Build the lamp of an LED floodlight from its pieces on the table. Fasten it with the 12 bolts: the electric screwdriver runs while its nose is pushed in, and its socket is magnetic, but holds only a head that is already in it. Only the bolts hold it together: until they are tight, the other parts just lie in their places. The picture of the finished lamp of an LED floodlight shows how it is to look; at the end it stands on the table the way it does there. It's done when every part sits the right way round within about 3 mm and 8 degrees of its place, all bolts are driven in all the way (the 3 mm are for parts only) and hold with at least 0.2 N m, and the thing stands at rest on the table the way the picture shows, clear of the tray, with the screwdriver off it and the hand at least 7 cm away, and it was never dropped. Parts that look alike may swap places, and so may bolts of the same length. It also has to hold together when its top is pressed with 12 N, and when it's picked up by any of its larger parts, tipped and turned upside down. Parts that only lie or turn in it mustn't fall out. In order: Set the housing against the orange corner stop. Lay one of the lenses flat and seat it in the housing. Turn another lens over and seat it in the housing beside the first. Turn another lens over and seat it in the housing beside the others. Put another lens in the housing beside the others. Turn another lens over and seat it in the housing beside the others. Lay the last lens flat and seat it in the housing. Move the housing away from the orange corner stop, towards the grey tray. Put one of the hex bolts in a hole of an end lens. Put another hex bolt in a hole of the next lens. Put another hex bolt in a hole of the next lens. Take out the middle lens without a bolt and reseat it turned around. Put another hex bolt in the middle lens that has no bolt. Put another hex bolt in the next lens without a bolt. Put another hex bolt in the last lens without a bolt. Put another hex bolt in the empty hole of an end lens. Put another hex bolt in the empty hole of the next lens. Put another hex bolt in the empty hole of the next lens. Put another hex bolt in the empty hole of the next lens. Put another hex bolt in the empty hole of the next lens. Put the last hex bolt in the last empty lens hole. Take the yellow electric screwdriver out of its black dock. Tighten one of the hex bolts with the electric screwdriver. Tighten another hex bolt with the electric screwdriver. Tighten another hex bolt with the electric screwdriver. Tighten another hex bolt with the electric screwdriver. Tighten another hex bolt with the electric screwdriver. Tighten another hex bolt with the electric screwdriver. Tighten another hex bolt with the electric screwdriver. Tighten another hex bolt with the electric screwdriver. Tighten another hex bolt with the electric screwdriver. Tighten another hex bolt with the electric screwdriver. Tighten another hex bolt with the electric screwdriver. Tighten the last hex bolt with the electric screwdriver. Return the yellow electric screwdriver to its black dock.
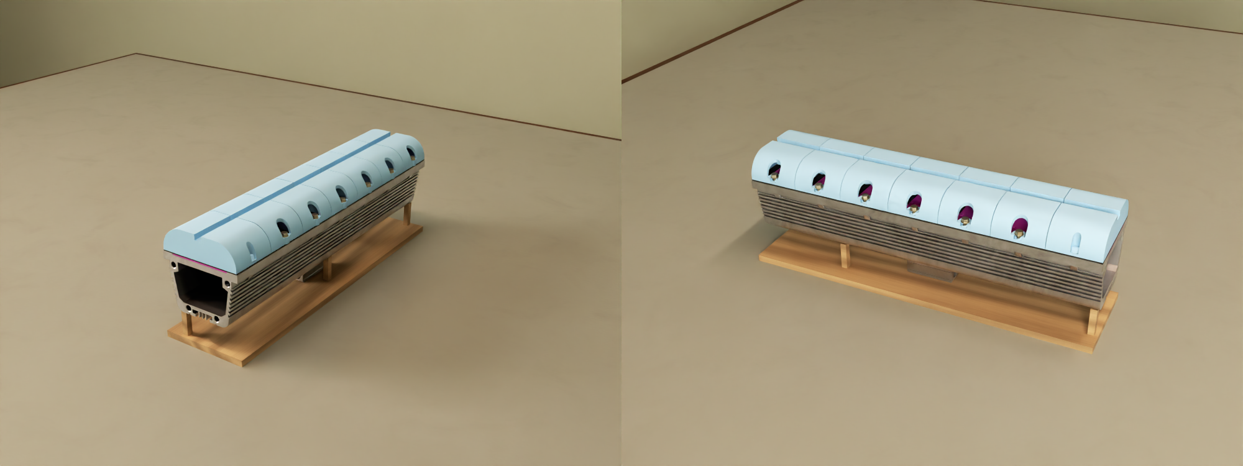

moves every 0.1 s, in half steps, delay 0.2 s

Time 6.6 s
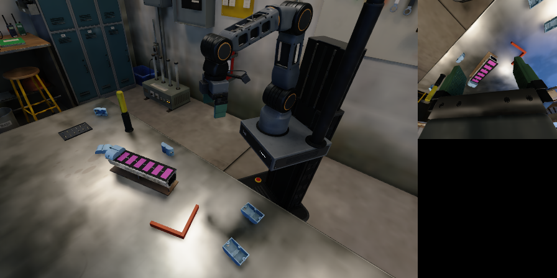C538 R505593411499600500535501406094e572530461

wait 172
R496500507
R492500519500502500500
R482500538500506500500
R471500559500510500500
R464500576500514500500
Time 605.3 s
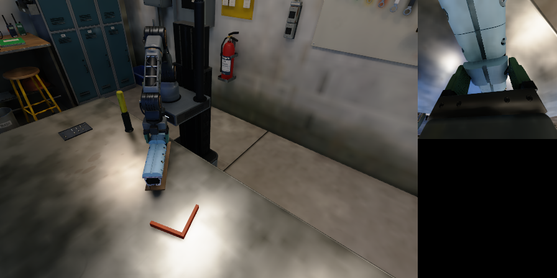C538 R444653441500600500600500506076e440560514

hold
hold
hold
R500500500
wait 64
R500502500
R500504500
R500506500
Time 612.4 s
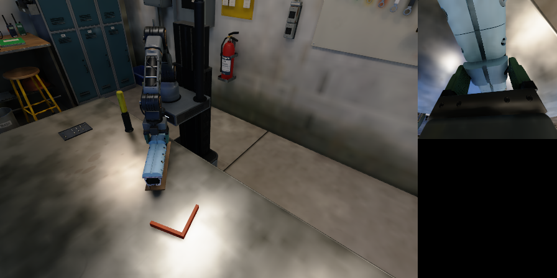C538 R444653441500600500600500506076e440560514

R499508502
R499510502
R500508500
R500508500
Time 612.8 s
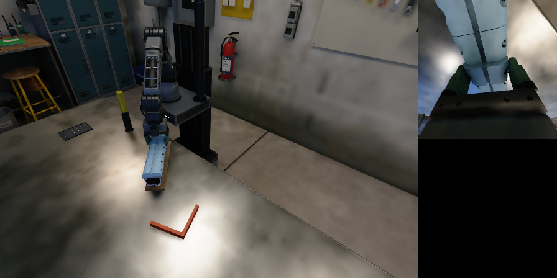C538 R444655441500600500600500506076e440561513

R500508500
R500506500
R500504500
hold
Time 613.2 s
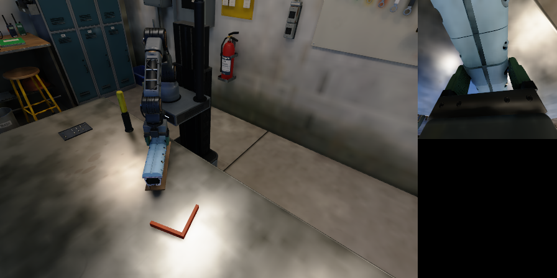C538 R444657441500600500600500506076e440562513

R500502500
R500502500
R500502500
R500502500
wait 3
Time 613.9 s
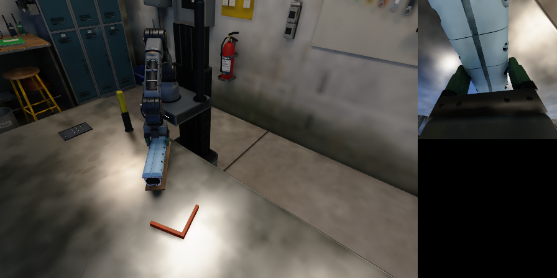C538 R444657441500600500600500506076e440562512

hold
hold
hold
hold
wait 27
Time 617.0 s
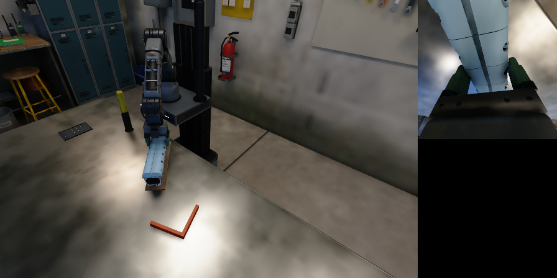C538 R444657441500600500600500506076e440562512

hold
hold
hold
hold
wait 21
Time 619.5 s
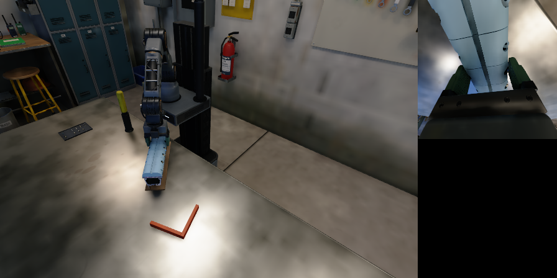C538 R444657441500600500600500506076e440562512

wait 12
R500502500500500500518
hold
hold
hold
hold
hold
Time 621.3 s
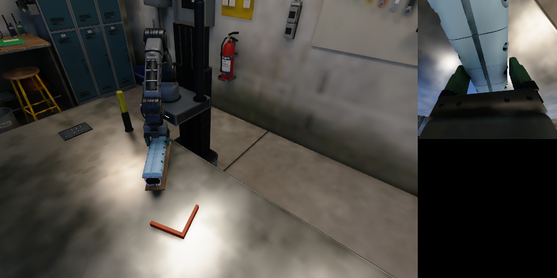C538 R444658441500600500600500506088e440562512

hold
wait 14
R500494500
R500482500
R494470501500498500460
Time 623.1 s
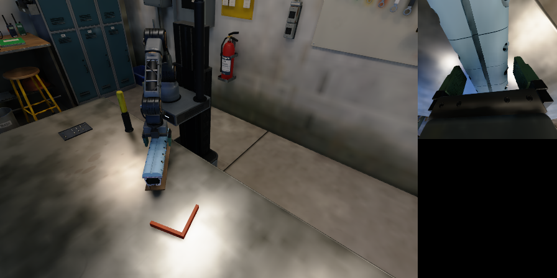C538 R444657441500600500600500506094e440562512

R486460503500498500460
R467460502500494500460
R436474506502488501500
R412488509503484499460
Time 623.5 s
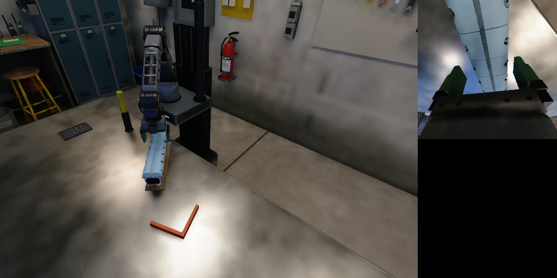C538 R441650442500600500600500509086e438559516

R403496512503482499460
R404500515503482502460
R404504518503484502460
R402506521503484502461
